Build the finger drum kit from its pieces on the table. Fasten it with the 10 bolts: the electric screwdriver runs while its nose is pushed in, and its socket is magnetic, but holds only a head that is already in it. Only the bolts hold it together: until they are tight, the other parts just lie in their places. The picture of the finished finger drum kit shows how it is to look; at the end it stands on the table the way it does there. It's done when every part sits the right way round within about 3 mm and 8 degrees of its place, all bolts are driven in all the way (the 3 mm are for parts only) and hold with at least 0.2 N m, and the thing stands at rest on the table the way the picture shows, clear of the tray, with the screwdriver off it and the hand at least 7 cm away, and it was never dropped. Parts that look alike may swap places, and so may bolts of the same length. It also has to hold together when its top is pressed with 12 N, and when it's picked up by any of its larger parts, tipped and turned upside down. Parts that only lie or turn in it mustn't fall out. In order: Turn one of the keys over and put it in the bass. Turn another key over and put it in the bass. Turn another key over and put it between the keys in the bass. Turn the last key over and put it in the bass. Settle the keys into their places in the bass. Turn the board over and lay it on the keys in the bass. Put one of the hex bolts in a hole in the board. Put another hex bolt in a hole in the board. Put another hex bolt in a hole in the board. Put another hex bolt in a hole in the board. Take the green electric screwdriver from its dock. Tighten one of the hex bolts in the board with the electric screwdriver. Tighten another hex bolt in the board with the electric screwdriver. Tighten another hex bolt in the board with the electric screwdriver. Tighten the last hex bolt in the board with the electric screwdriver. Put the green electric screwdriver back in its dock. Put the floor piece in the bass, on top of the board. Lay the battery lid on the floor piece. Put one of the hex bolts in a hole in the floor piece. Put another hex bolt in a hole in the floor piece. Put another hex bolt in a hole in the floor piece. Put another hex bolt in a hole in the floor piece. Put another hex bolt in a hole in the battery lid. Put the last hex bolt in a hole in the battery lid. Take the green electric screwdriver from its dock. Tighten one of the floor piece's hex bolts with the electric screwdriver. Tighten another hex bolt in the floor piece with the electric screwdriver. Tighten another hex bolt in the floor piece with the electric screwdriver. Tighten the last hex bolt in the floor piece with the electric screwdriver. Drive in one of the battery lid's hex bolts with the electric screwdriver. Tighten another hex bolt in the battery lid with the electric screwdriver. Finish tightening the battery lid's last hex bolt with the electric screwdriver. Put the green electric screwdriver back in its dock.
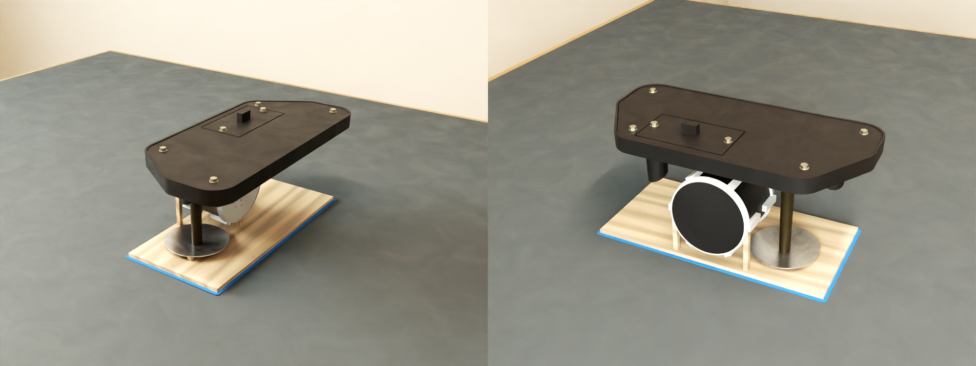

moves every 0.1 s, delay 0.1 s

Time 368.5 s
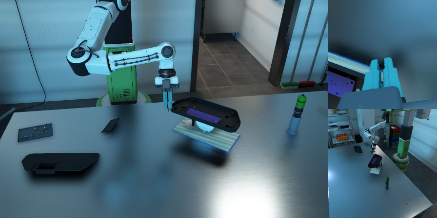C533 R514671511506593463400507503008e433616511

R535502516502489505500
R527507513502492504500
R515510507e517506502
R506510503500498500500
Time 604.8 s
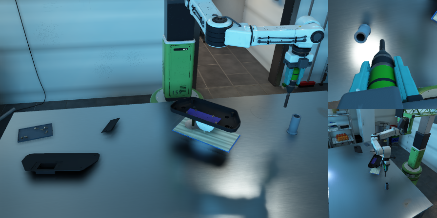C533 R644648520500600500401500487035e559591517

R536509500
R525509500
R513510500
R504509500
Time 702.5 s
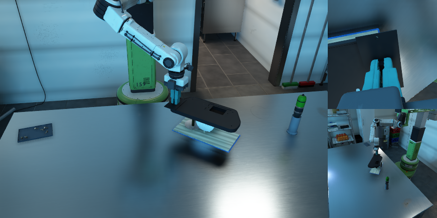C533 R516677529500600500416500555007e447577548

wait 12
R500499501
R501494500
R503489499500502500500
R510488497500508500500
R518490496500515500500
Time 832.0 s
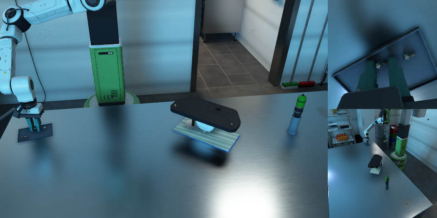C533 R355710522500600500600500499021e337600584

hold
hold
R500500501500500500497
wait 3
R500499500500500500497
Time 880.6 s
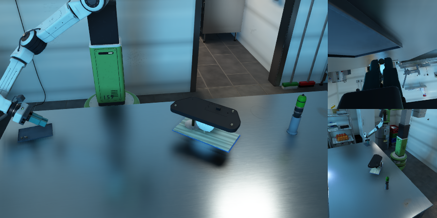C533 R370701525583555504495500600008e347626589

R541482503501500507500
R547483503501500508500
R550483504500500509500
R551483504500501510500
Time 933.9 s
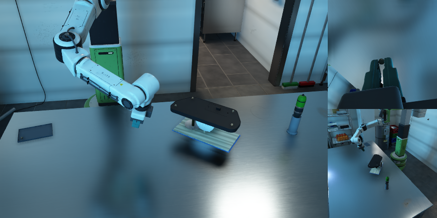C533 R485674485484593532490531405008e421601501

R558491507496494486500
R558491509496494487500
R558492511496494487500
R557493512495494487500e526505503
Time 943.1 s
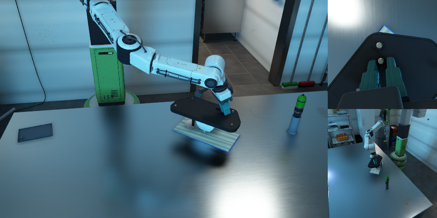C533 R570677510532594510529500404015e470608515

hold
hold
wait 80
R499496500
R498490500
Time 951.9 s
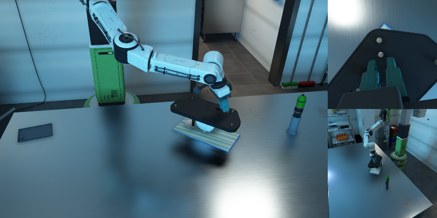C533 R566670508531594511528501404015e464605511

R455492482506504506504
R451493480506505506500
R448495480506506507500
R448499481507507508500
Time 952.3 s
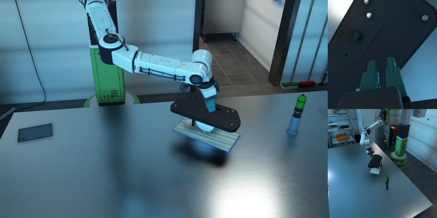C533 R547667500525596516521511403016e449604505

R448502482507507509500
R447505483507506509500
R446505483507507509500
R446504485507507510500
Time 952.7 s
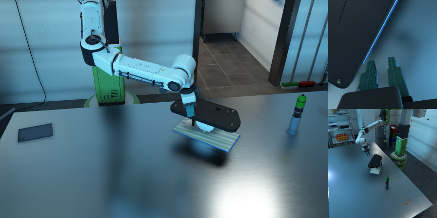C533 R522669492514596525507524403019e435604503

R445503486507507511500e473502499
R445504487507507511500
R445504488507508511500
R444505490506508512500
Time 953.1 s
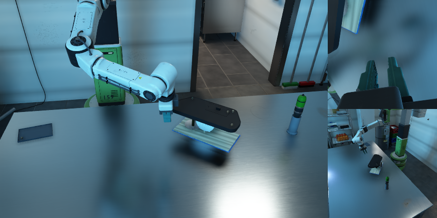C533 R498670486502594533493534406019e423605503

R444505491505507512505
R444505493505507513500
R443505495505507513500
R443507497505507513500
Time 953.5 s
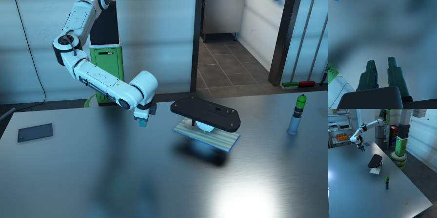C533 R474673483490591541476537410019e412603503

R444508499505507513505
R445507501504507513505
R444507502503506513500e477492503
R444507504503506513497
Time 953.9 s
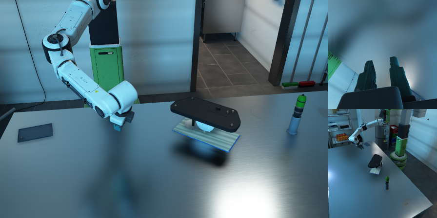C533 R454676483479586547462537415024e402602505

R445507505503506512500e480487503
R446507506503506512500
R445508507502505512500
R446510509502505512500
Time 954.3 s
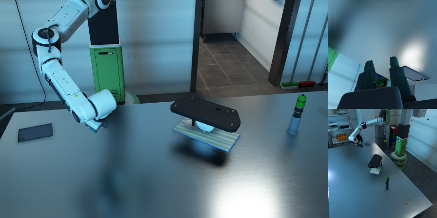C533 R430679485469579553448533421022e393599507

R445509510502505512500
R446508511502504512500
R446509512501504512500
R446509512501504511500
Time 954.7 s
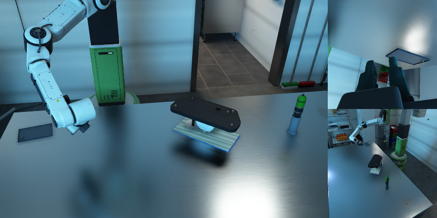C533 R407683490459571557438525425021e384599511

R446509513501503510500
R447509513500503510500
R448510514500503510500
R448510514500502510500e482507513
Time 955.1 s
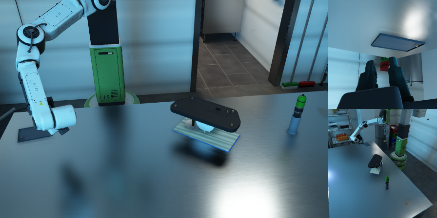C533 R384687495452564560431515429021e376599516

R448510515500502509500
R448510515500502508500
R449509515500502508500
R453509515500502507500
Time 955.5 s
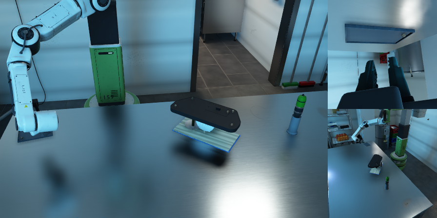C533 R359692502446557562427505432021e370602522

R461511512500501506500
R471515508500500504500
R483518504500500503500e503519506
R492516502
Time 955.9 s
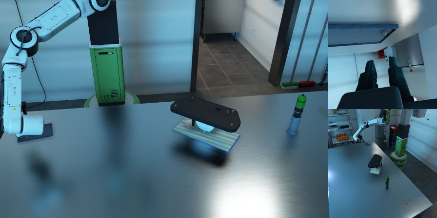C533 R347697506443553563426501433021e368607525

R498511501
hold
hold
hold
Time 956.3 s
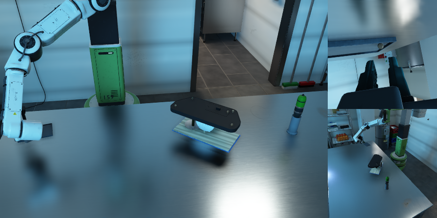C533 R345701506443553563426500433021e370610525

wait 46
R500500500500500500495
R500501500
R500502500500500500495
R500503500
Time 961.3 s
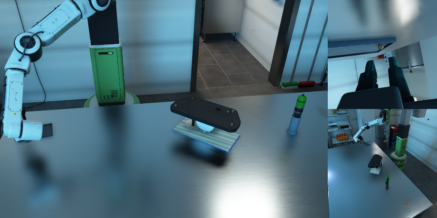C533 R345702506443553563426500433016e370610525

R499503501500501500496
R499503501
R499503500
R500503500
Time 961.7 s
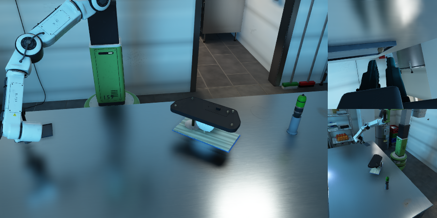C533 R345703506444553563425500433012e371612525

R500503501
R500503501
R499504500
R499505500
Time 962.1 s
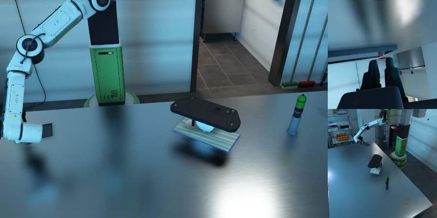C533 R345705506443553563425500433012e372613525

R500505500
R501505500
R500504500
R500504500
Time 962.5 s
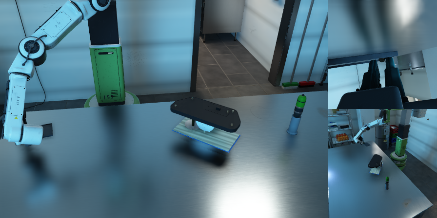C533 R345707506443553563425500433012e373615525

R500503500
hold
R500502500499500499500
hold
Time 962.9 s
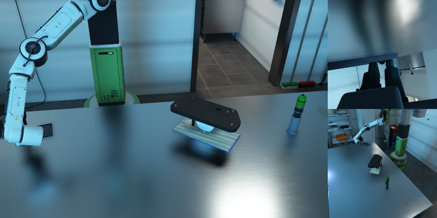C533 R345707506444553563425500433012e374615525

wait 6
R500502501
R500501502
R499501502500500500496
hold
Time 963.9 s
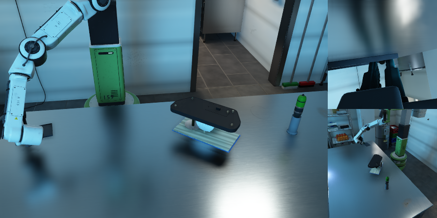C533 R345707506443553563425500433012e373615525

R500501501
hold
hold
R500501501500500499497
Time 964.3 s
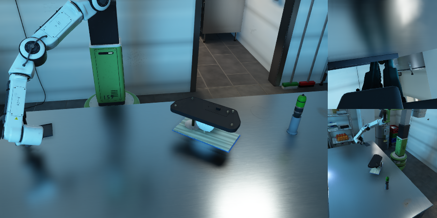C533 R345707506443553563425500433009e373615525

hold
hold
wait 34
R500496501
R501490501
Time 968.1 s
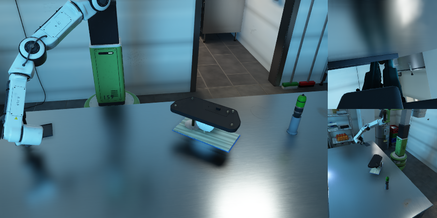C533 R345706507444553563426501433008e373615525

R507483501500500499500
R517480501500500497500e487484504
R530480502501499494500
R540483504501498492500
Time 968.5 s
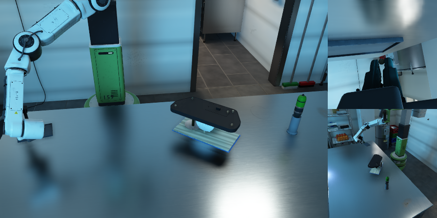C533 R354698507446556563427505432008e367608526

R548485504502497490500
R551485504502496489500
R553485503502496488500
R554484504502496488500
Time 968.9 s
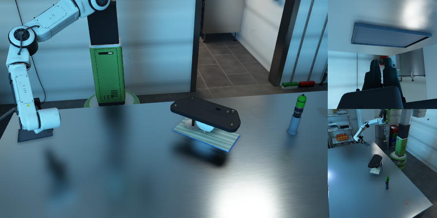C533 R373693509451562561432517429008e366603526

R554484504502495487500
R554485504501495486500
R554486503501495486500
R554486504501494485500e510496490
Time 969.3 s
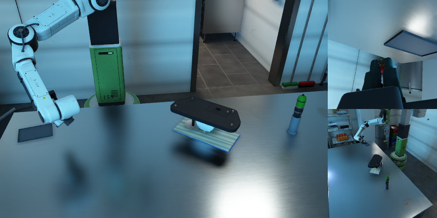C533 R396686510459570559442530424008e368602523

R555487504501493485500
R555487504500493485500
R555488504500492485500
R555488504500492484500
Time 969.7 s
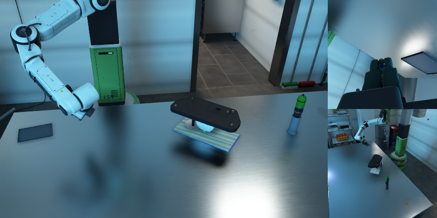C533 R422680512470578554462542418008e373601519

R555488504499492484500
R555487504498491484500
R555488505498491485500
R556490505498491485500
